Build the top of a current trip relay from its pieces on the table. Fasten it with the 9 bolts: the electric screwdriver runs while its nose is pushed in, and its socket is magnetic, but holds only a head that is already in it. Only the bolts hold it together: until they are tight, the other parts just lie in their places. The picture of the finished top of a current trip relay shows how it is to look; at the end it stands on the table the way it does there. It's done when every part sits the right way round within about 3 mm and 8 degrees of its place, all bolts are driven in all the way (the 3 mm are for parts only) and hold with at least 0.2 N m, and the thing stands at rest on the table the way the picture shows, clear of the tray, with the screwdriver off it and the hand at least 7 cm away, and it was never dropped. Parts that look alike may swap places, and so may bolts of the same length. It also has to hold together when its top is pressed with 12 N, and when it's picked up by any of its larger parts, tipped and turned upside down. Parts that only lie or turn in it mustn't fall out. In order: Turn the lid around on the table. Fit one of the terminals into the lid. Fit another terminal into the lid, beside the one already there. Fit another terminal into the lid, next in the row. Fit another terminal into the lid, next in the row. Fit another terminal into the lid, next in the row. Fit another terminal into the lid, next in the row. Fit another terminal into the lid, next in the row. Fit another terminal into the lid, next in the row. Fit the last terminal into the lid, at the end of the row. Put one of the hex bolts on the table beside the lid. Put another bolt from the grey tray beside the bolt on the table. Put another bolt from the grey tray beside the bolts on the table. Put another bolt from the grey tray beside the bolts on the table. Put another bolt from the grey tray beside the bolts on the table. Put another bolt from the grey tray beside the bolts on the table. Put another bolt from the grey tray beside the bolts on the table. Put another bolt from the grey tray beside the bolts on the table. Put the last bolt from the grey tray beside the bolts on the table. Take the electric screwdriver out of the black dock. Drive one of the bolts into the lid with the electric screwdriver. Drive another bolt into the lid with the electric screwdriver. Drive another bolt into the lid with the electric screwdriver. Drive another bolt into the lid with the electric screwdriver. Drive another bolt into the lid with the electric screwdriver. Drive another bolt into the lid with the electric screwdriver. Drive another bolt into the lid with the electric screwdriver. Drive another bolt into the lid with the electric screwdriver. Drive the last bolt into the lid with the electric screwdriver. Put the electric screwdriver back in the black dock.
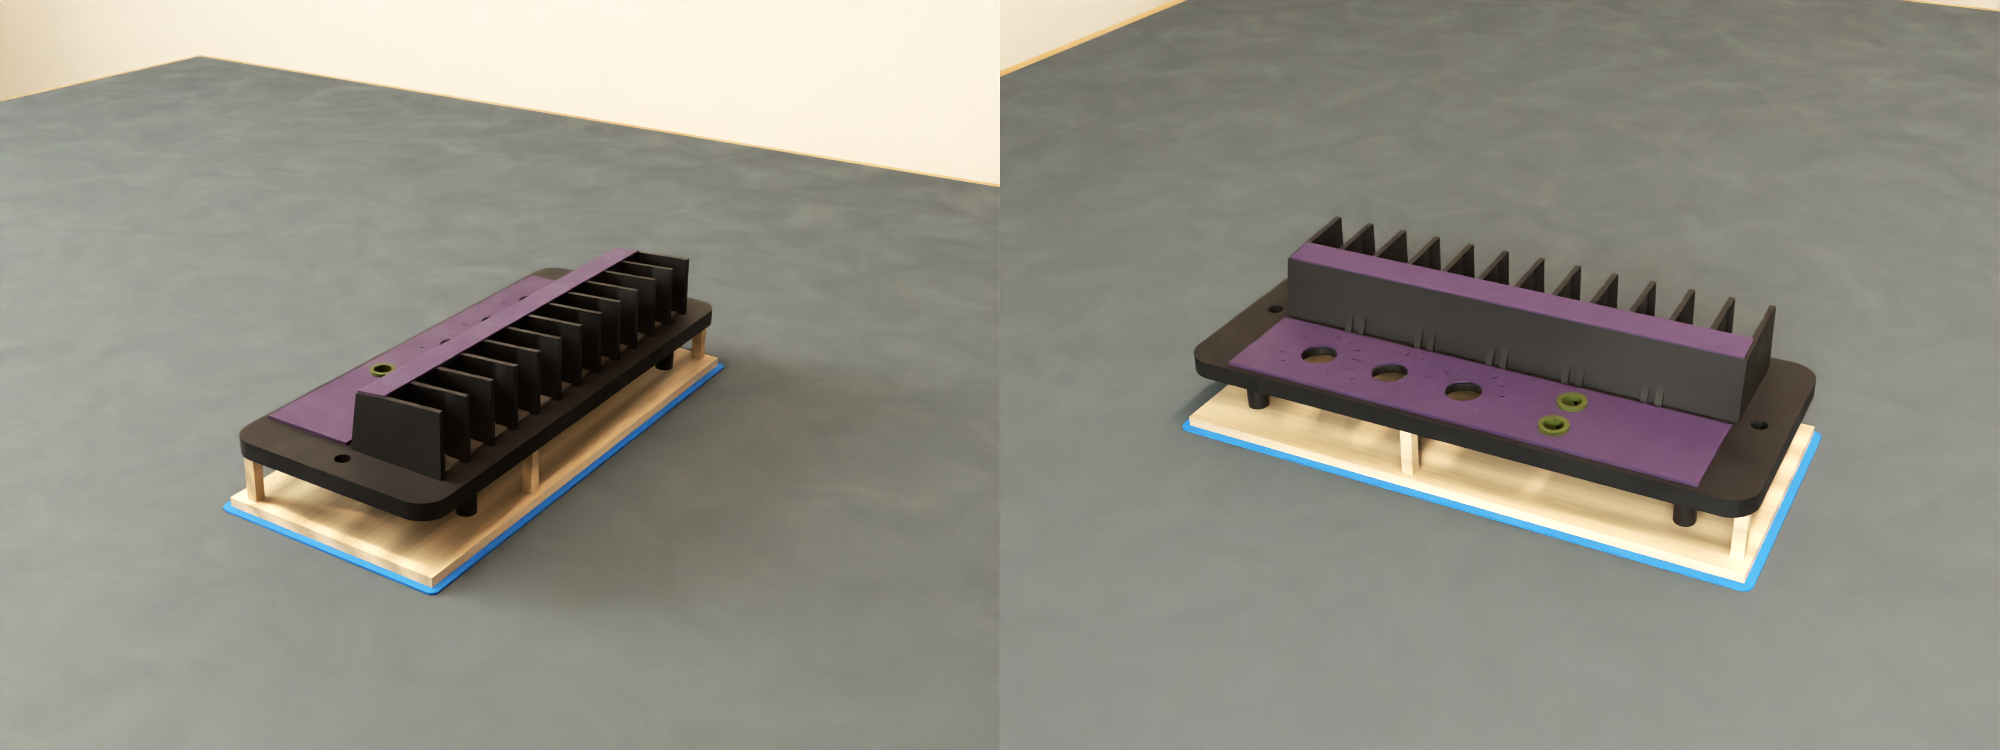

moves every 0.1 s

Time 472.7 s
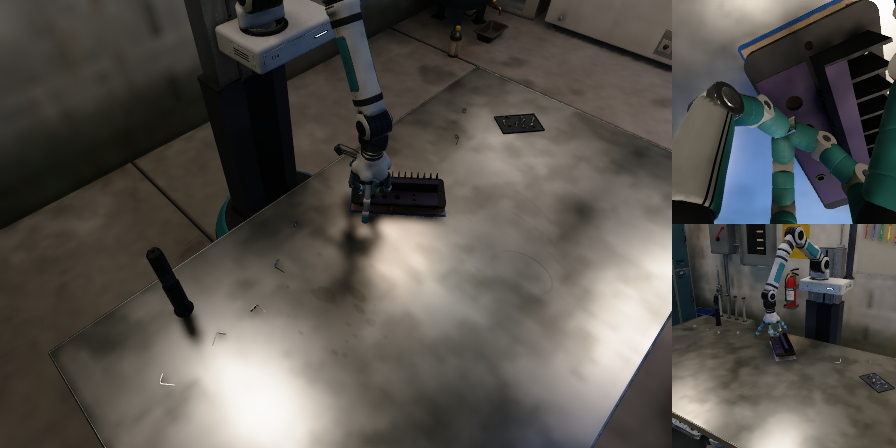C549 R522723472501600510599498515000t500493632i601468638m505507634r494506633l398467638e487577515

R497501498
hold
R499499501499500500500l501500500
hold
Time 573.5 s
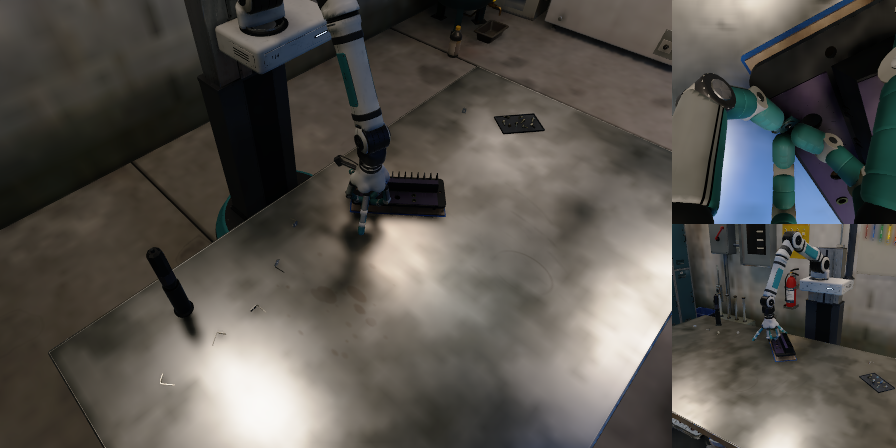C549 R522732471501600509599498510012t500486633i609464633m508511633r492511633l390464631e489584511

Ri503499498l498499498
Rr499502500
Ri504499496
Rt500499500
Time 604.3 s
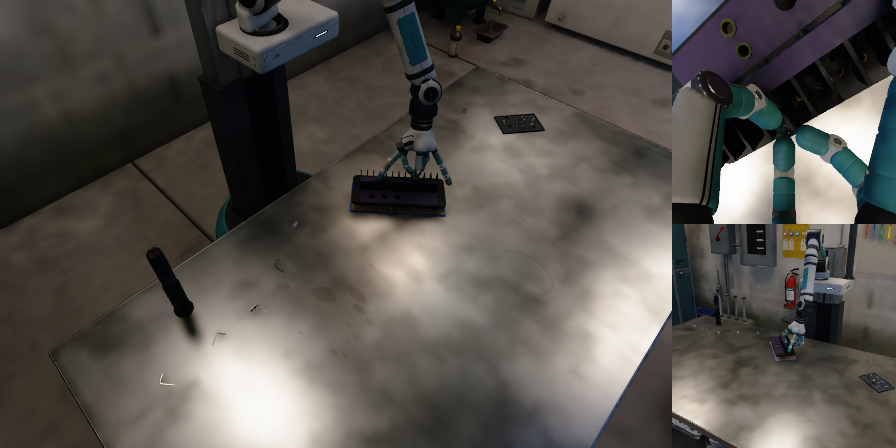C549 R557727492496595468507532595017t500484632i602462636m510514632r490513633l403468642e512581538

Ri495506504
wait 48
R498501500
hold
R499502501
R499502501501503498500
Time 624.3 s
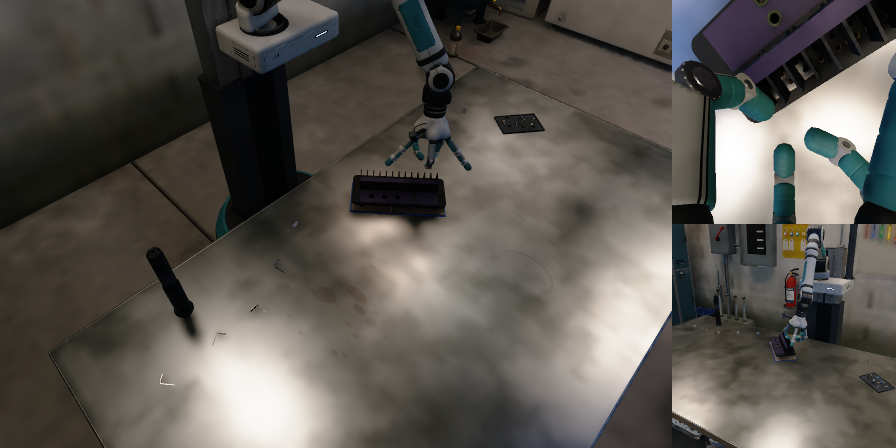C549 R564716494497597476507524597033t500475633i613464629m514520632r486520632l388464630e509576540

R493499498501503500500
R486499495501507499500t500502500m500499500r500499500
R475501491501513498500t500502499l499500499
R465502488502519497500t500504497i498500501m498497498r502497498l501500501
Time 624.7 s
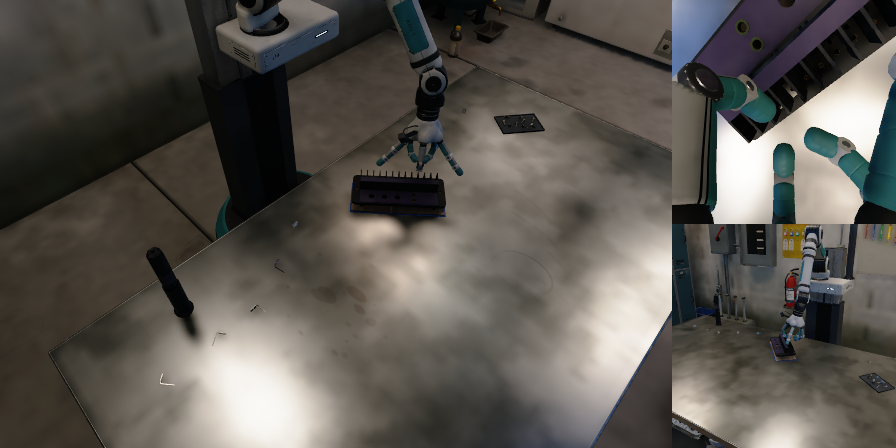C549 R559717492496597477518523596032t500477633i613464629m514520632r486519632l388464630e507575538

R456502483503523497500t500506496i495501504m496495497r504495497l504501504
R450502481503525497500t500507496i494502505m496494496r504494496l507502506
R449503480503527497500t500508495i494502505m495493495r505493495l507502506
R451502479502527497500t500507497i494502505l506502505
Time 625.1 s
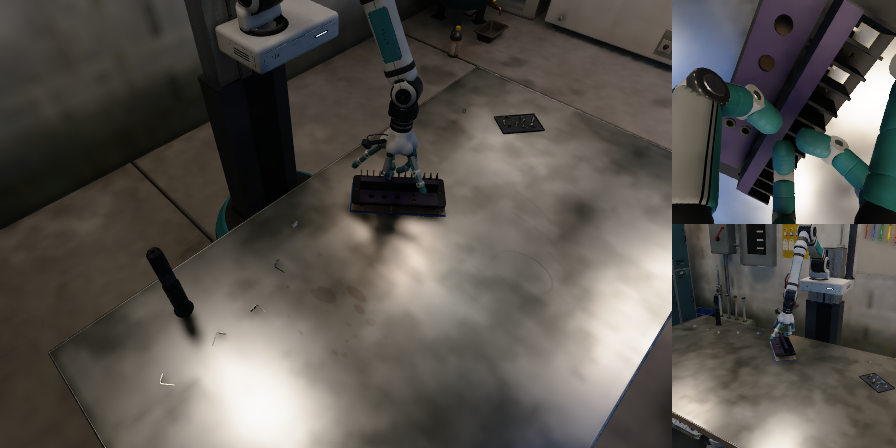C549 R537718483494599484556516581015t500485627i606465635m510513628r491513628l395466636e499572531

R451502480502527497500t500495505i506498495m502503504r498503504l495498496
R450503481502527497500t500494506m503504505r497504505l492497492
R450503480502527497500l495498496
R450503479502527497500m501501502l496499497
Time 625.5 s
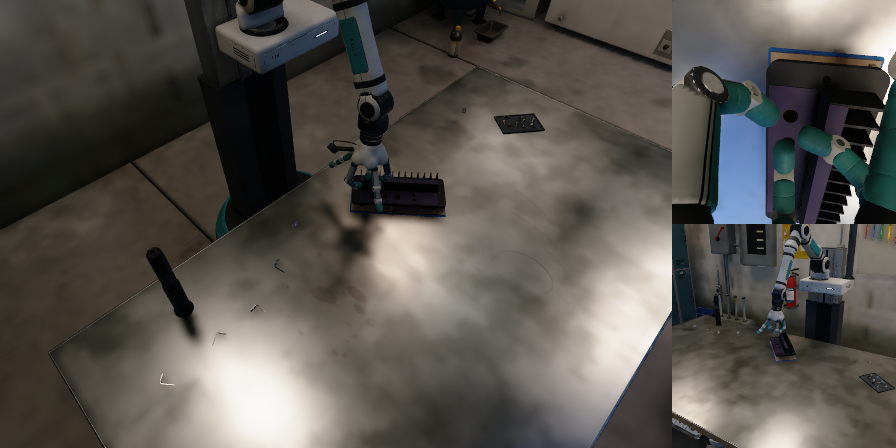C549 R516720474493599490584511553023t500481632i612463630m512516632r489516632l392464633e489571523

R451504479501527497500l496499496
R452505480501527497500t500501501r500500501l496499496
R451505481501527498500t500501500m499499500r501500500l497499497
R449505481501527498500t500504498i498501502m497497498r502497498l498500498
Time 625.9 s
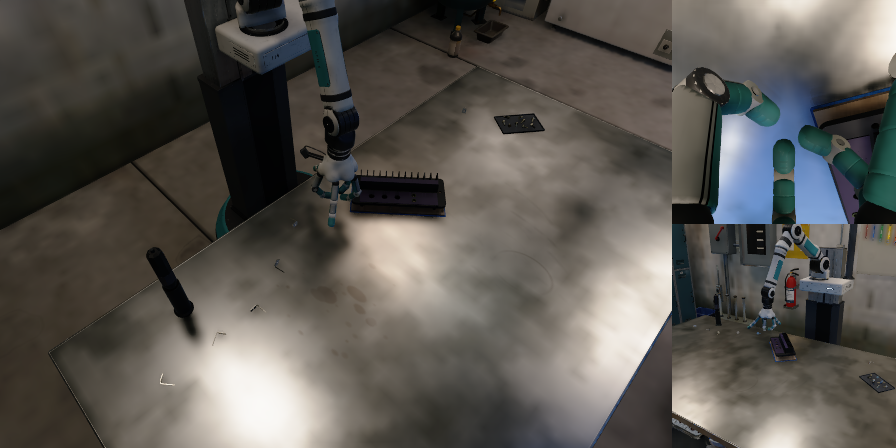C549 R496722465494600495599506516022t500481633i613463629m511515632r489516632l391464632e478571514

R449504481501527497500t500509494i496502504m494493495r505493495l501500500
R449503482501527497500t500513490i493502506m492490491r508489491l503501503
R449504483501527498500t500511492i493502506m494491493r507491493l505501504
R449505483501527498500t500506497i493502505m497495497r504495497l504501503
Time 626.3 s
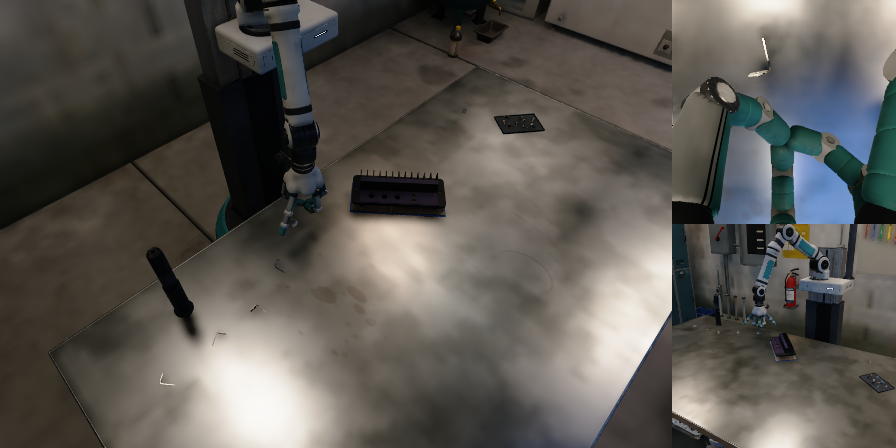C549 R474724457497600499597502475001t500493624i606465635m507506626r493507627l395466636e465573508

R453504483501525498500t500491509i506498495m502506506r498505506l495499496
R458502486501523498500m502507506
R469501489500517499500
R479501493500511500500t500497502l495498495
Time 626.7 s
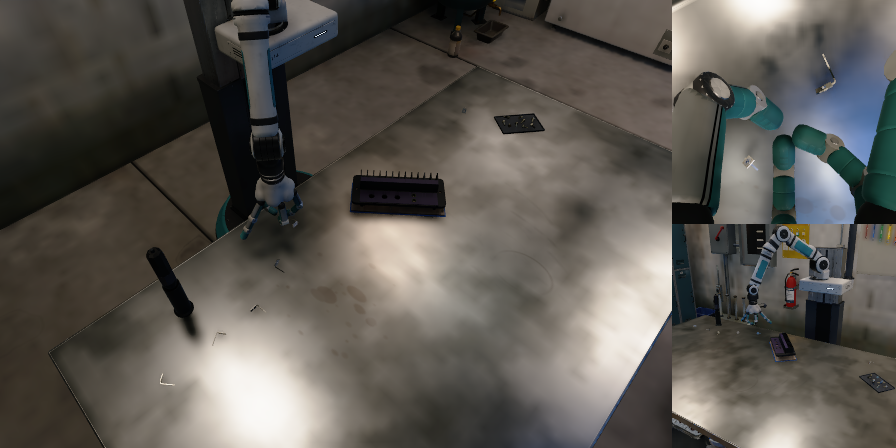C549 R459726451500600500585500448014t500484633i611464631m509512632r491512632l391465632e453576503

R490500496500505500500t500499500
Rl497499497
Rl496499496
Rl497499498
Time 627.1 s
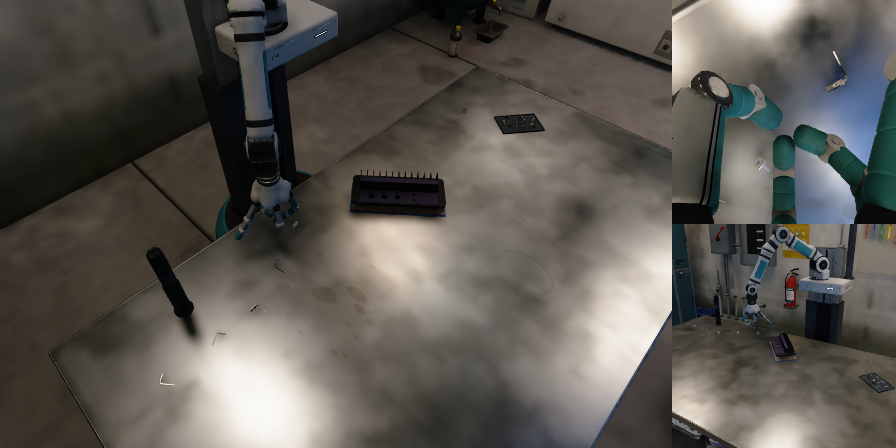C549 R457726450500600501584500446015t500484633i611464631m509513632r491512633l390464632e452576503

Rl496499496
Rl497499497
Rl499499498
hold
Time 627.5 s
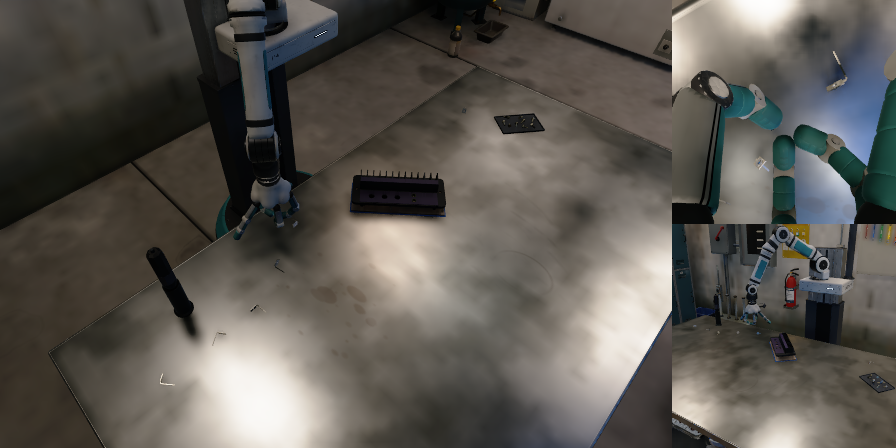C549 R457726450500600501584500446015t500484633i611464631m509513632r491512633l388463629e452576503

hold
Rl499500500
Rl500500501
Rl500500501
hold
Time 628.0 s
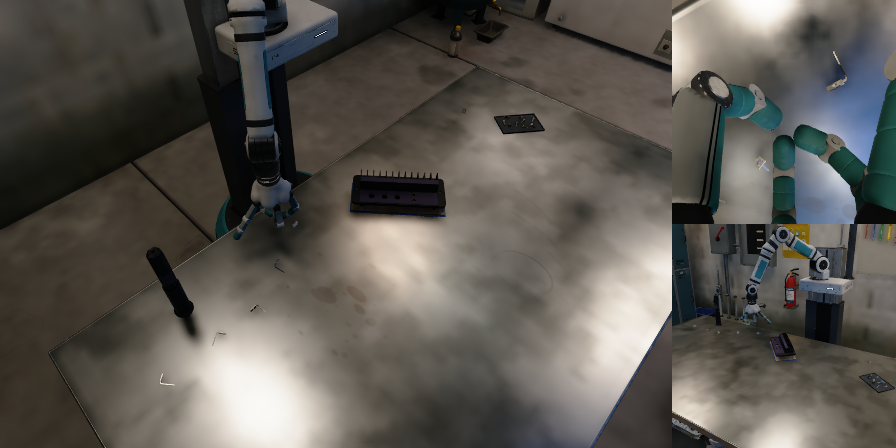C549 R457726450500600501584500446015t500484633i611464631m509513632r491512633l387463629e452576503

hold
hold
Rl499500499
hold
hold
Rl498499498
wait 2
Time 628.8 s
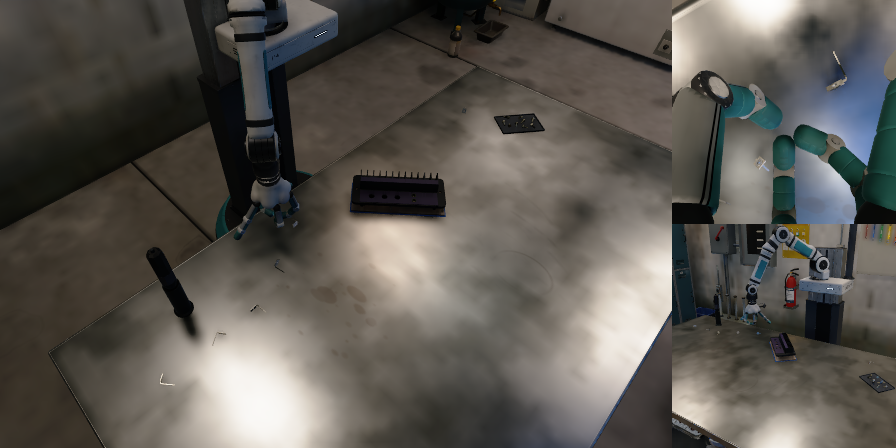C549 R457726450500600501584500446015t500484633i611464631m509513632r491512633l387463629e452576503

Rl499500499
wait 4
Rl498499498
hold
hold
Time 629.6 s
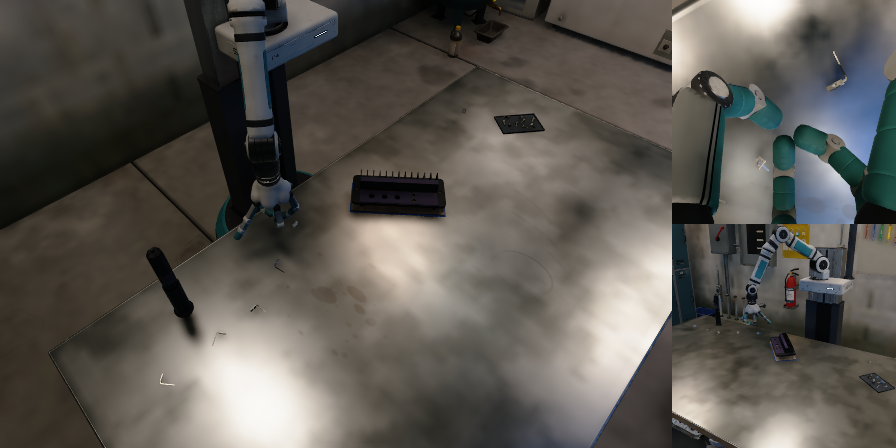C549 R457726450500600501584500446015t500484633i611464631m509513632r491512633l388463630e452576503

Rl499500499
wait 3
Rl498499498
hold
hold
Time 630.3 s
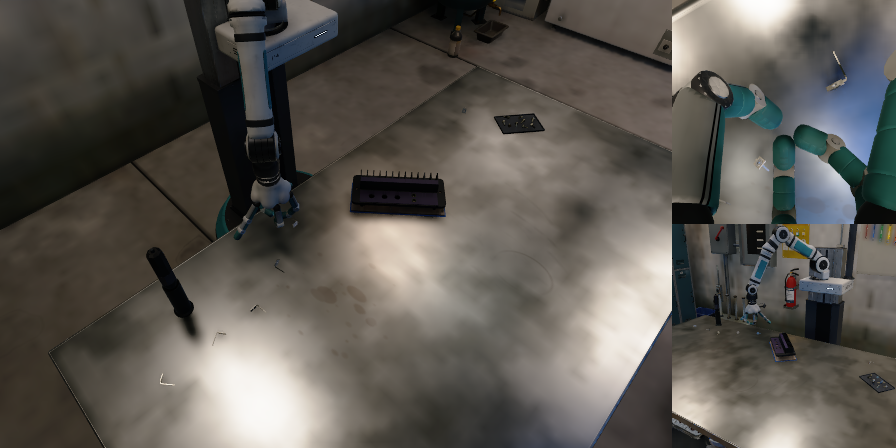C549 R457726450500600501584500446015t500484633i611464631m509513632r491512633l387463629e452576503

Rl499500499
hold
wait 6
R502501502500501500500
R506505504
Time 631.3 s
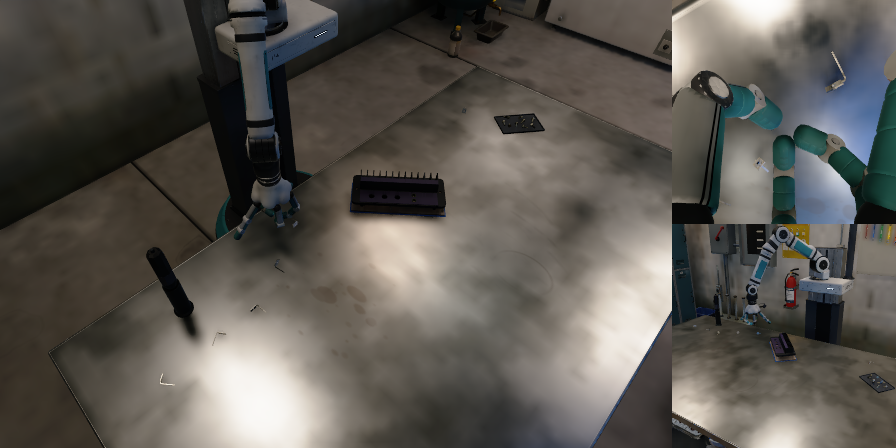C549 R458726450500600501584500445015t500484633i611464631m509513632r491512633l387463629e452576503

R512510507499502500500
R518515510499503500500
R521520512500503500500
R521523512500503500500
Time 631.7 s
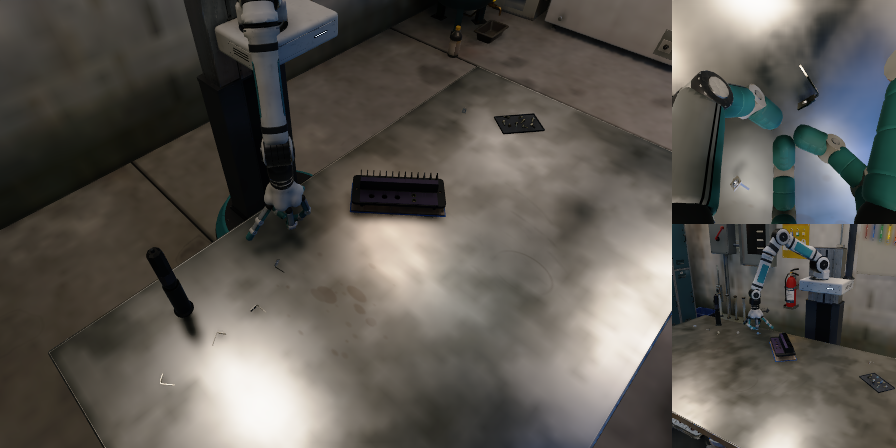C549 R466734454500600500582500442015t500484633i611464631m509513632r491512633l387463629e457580501

R517521509500503500500
R510516506
R504511503
R501506501
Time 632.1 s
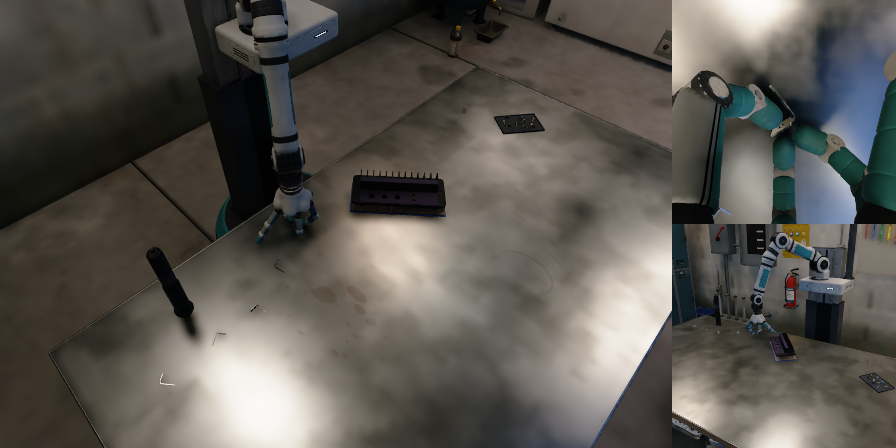C549 R469741456500600500580501440015t500484633i611464631m509513632r491512633l387463629e461585499

R500502500
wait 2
Rt500501500m500499500r501499500
Rt500505500m498496500r503496500
Rm497496500
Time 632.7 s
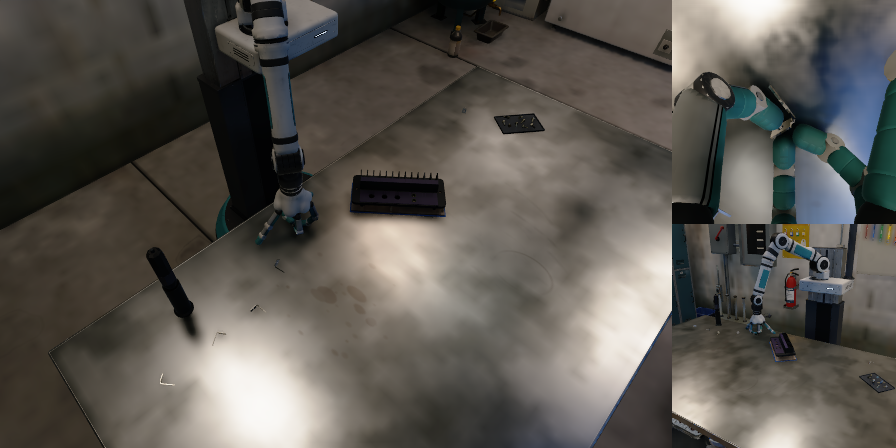C549 R469741456500600500580500440011t500486633i611464631m508511632r492511633l387463629e461586498

Rt500505500m497496500r503496500
Rt500505500m497496500r503496500
Rt500505500m497496500r504496500
R500500501t500505500m496496500r504495501
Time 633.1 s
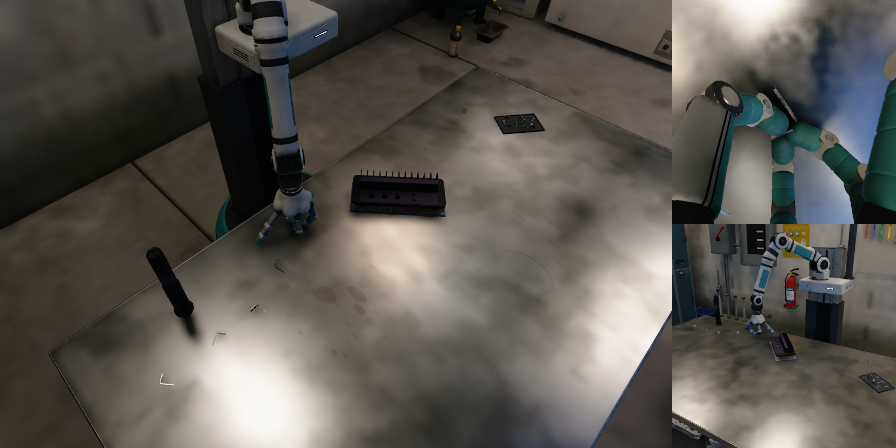C549 R470741456500600500580500440002t500492633i611464631m507507634r494507634l387463629e461586498

Rt500500499m496497501r502499499
Rt500502498i501500499m497498497r503498497l501500501
Rt500504496i498501502m498497496r503497495l505502504
Ri494502505m498498495l506502505
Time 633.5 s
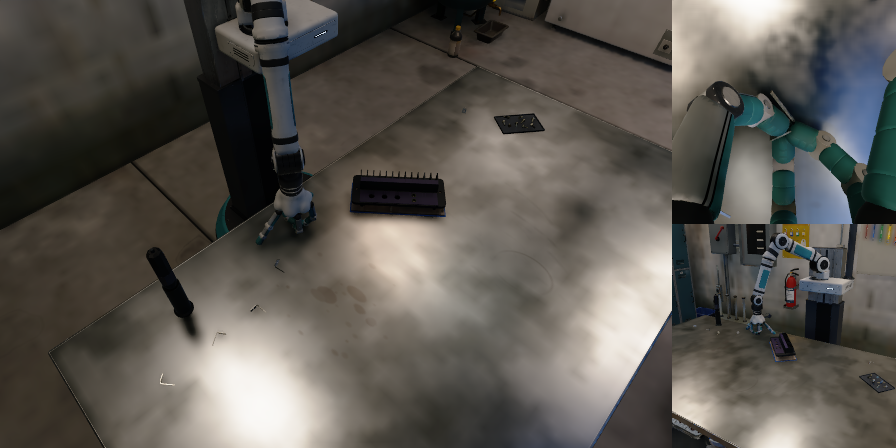C549 R470741456500600500580500440000t500492633i610464632m505506633r495506633l390464631e461586498

R500498500t500505497i493502506m497497497r504496496l506502505
Ri493502506l506502505
R500497500i494502505m497498498l506502505
R500497500l506502505
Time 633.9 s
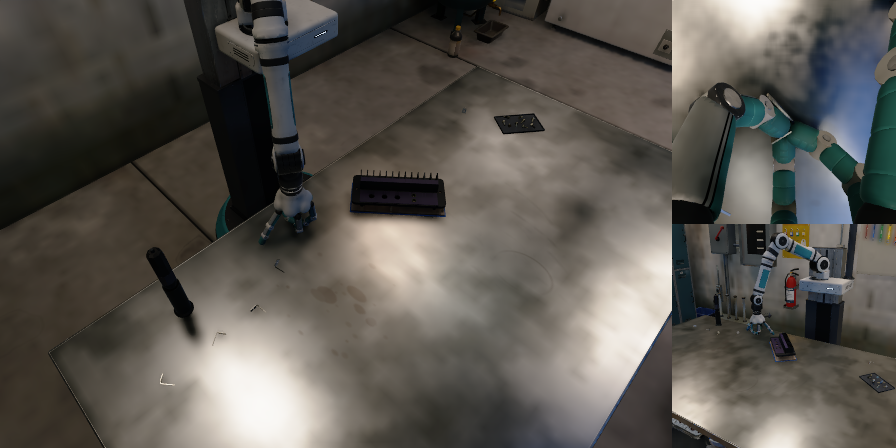C549 R470741456500600500580500440000t500493632i604466637m505506633r495506633l395466636e461586498

R499495500r503496496l506502504
R499493500l506502504
R500491500i499500501l506502504
R500490500l506502504
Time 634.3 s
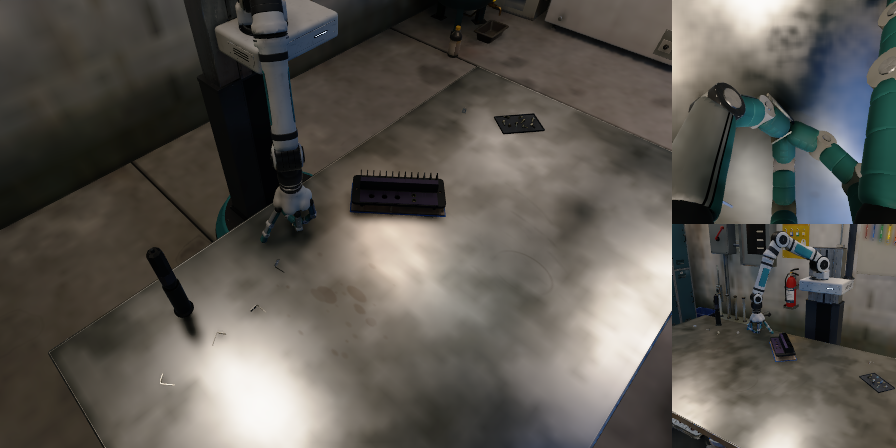C549 R470738456500600500580500440000t500493632i600468640m505506633r495506633l403469641e460584499

R500492500
Rl503501501
hold
hold
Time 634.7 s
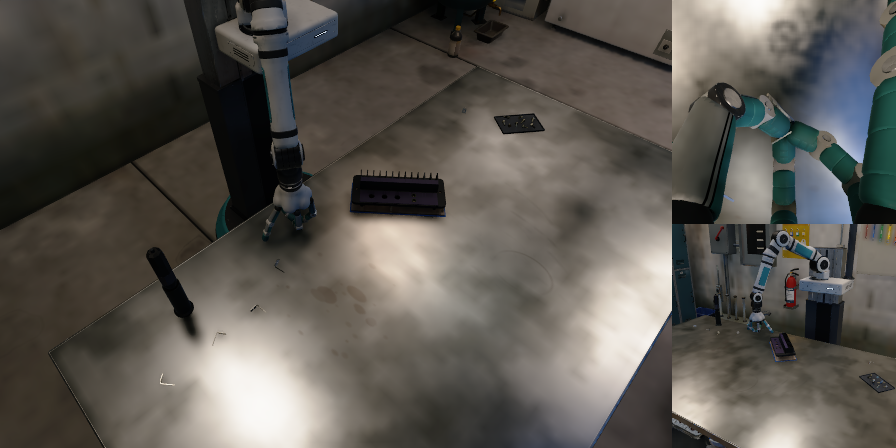C549 R470737455500600500580500440000t500493632i600467640m505506633r495506633l407470643e460583500

Rm496498498l503501501
Rl504501502
Rm497499498
R504496501500504500500l501500500
R510492501500510500500t500503498i501500499r503497497l498499499
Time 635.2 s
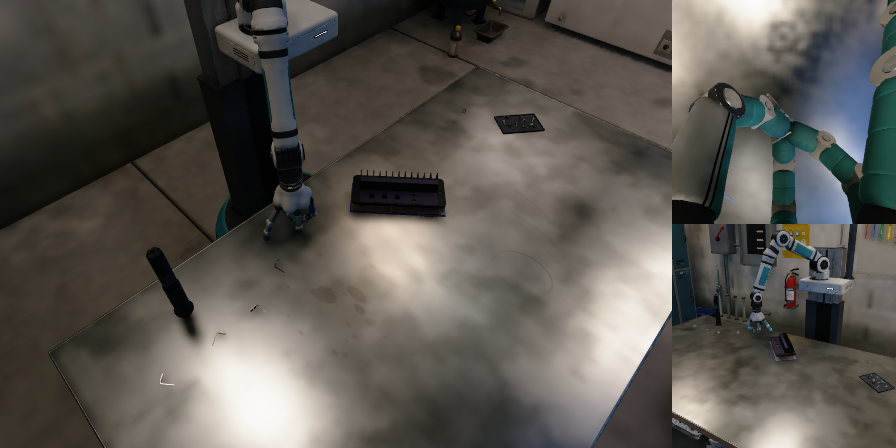C549 R470736455500600500579500439000t500493632i600467640m505507633r495506634l411471645e461583500

R519486503500518500500t500502498i502499498m497500499l496499498
R526480505500526500500i503499498r502497497l494498497
R534478506500534500500i501500499m498498498l494498497
R540480506501539500500l495498497
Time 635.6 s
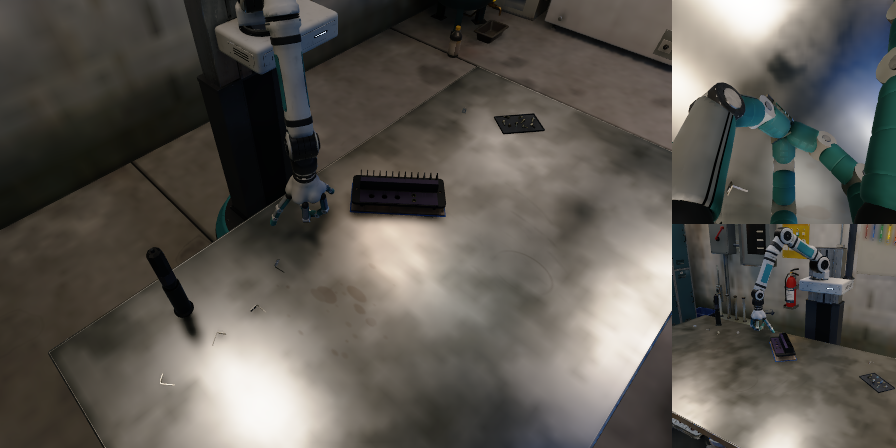C549 R481729457500600500552501414000t500493632i602467638m505507633r495507634l405469642e466578505

R544484506502541500500i501500499l496499498
R546487505501541500500i500500499l497499498
R547492505501541500500i499500500l497499498
R549495505501542500500i499500501r502497498
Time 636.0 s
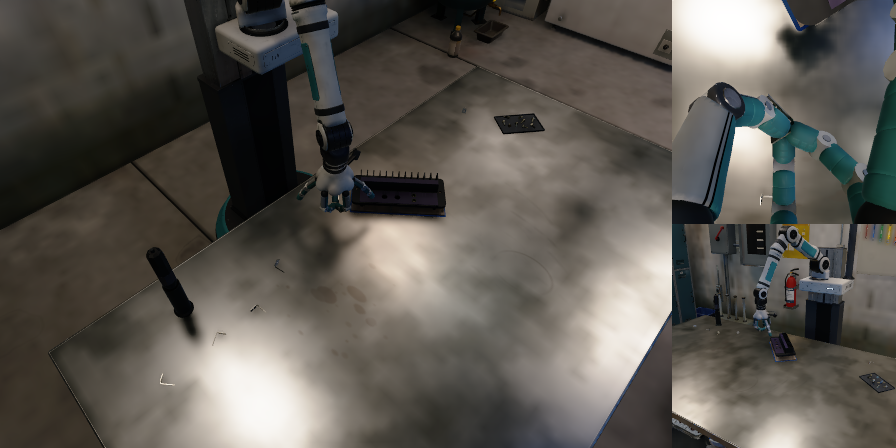C549 R498724459499600502502502400000t500493632i601467638m505507633r495506633l401468640e476576509

R549498506502542500500
R549498506502541501500t500502499l499500499
R550499506502541501500
R551499507501541501500i501500499
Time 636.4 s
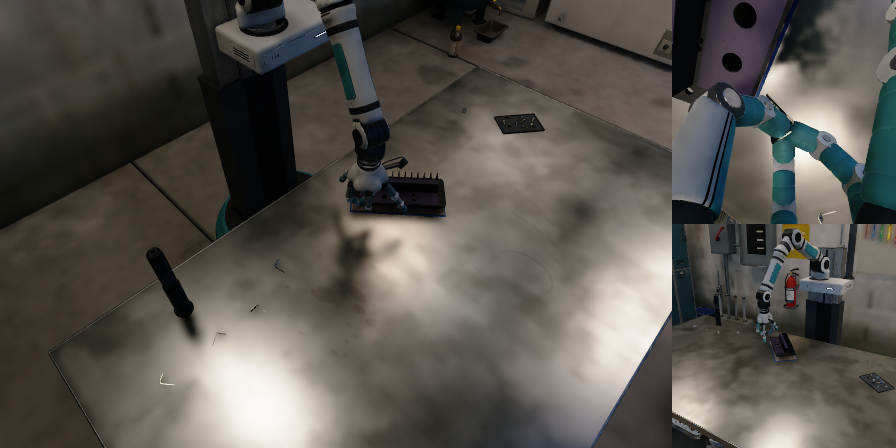C549 R522723462499600505438503422000t500493632i601467639m505507633r495506634l400468639e487581512

R551499507501541501500i502500498
R551499507502541502500l499500500
R550499507502541502500i500500499
R549498506501541502500
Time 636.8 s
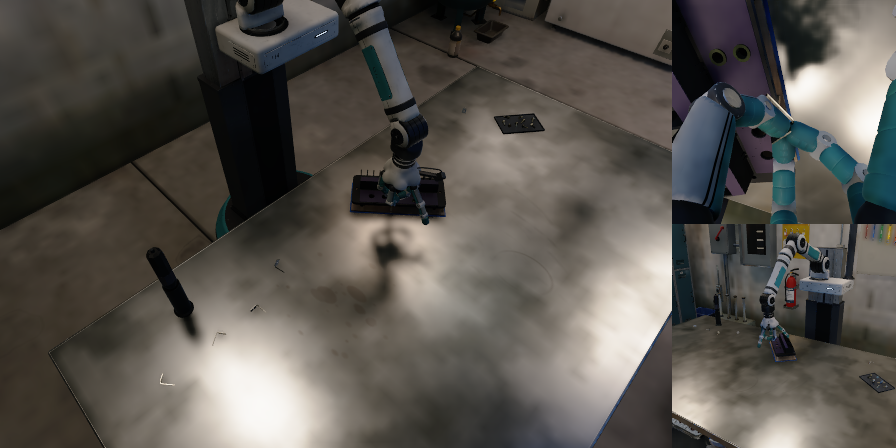C549 R541723465499600507407502464000t500493632i602467638m505507633r495506634l399467638e497588515

R546498506501539502500
R542498505502535502500
R533499504501527502500
R522499502500518501500
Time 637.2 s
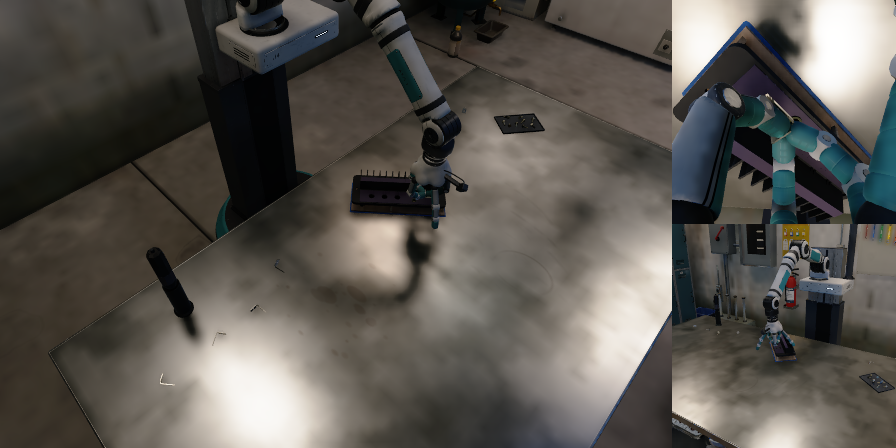C549 R562723468499600509402497521000t500493632i601467638m505506633r495506634l399467638e505596518

R511499502500510500500
hold
hold
hold
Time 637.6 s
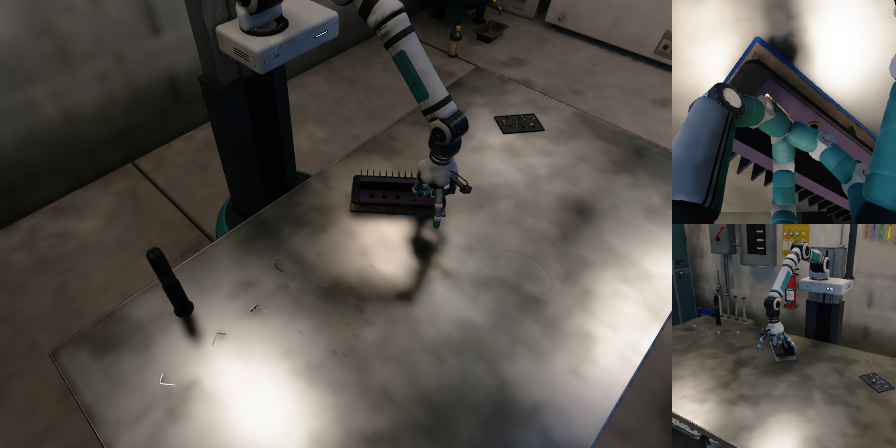C549 R565723469500600509405497530000t500493632i601467638m505506633r495506634l399467638e506598518

hold
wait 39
R499502499500499500500
R499507498500497500500
R499512497499495499500
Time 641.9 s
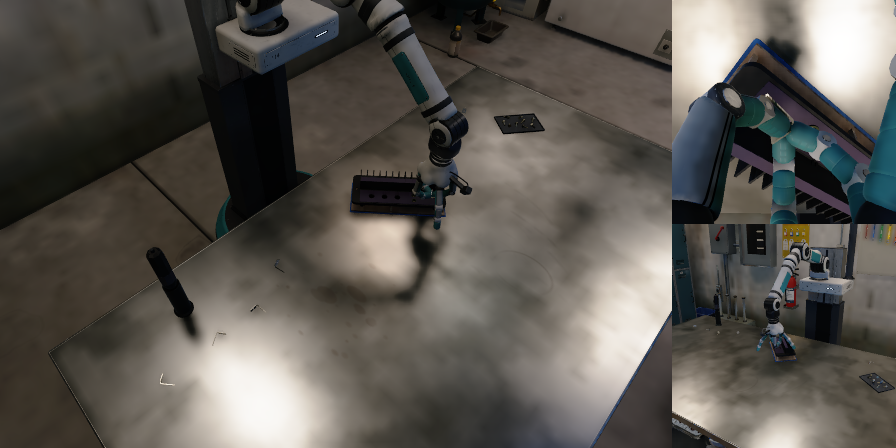C549 R565725468500600509404497528000t500493632i601467638m505506633r495506634l399467638e506599518

R500516497499494498500
R500514498499495499500
R499510499
R499504500
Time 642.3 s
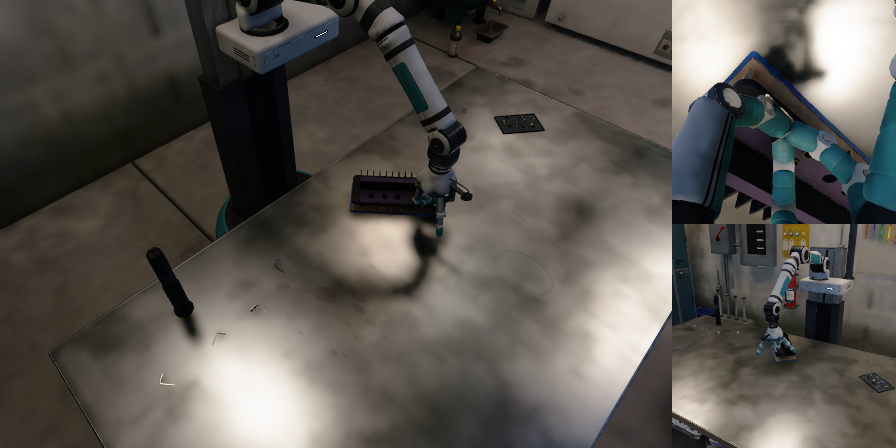C549 R566730467500600508402498521000t500493632i601467638m505506633r495506634l399467638e507604517

R498502500
hold
hold
hold
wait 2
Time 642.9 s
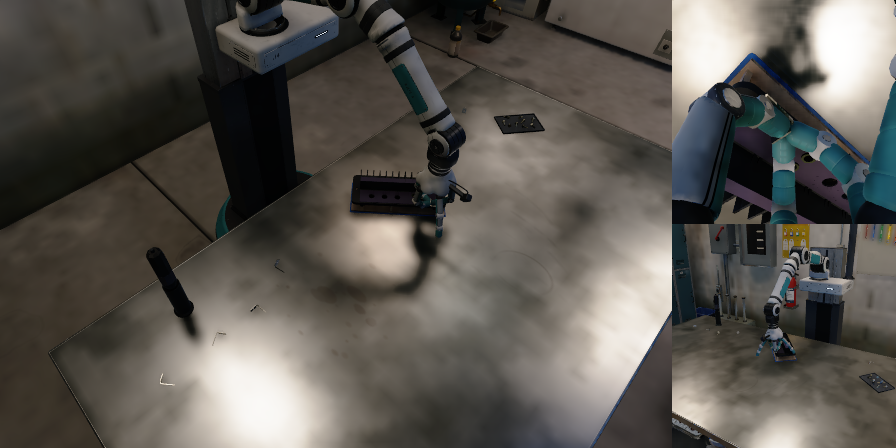C549 R566731467500600508402498521000t500493632i601467638m505506633r495506634l399467638e507604517

hold
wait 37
R499499501500500499500
R499499502
hold
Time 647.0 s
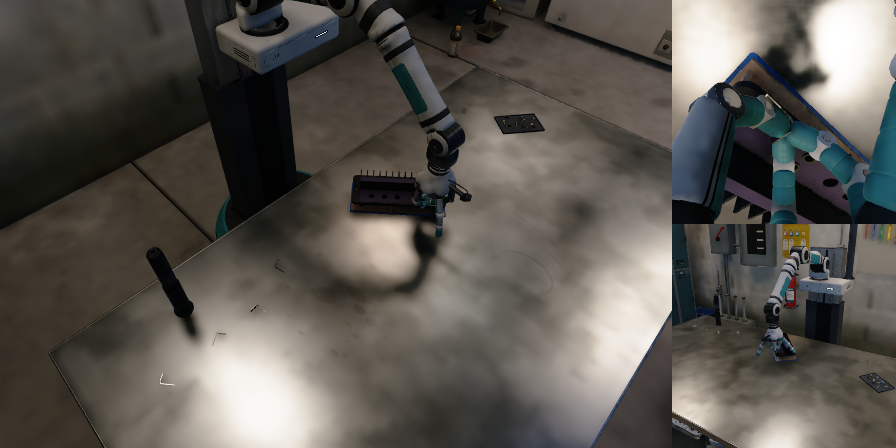C549 R566731467501600508402499521000t500493632i601467638m505506633r495506634l399467638e507604517

hold
hold
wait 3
Rr502498498
Rt500501499m499499499r501499499
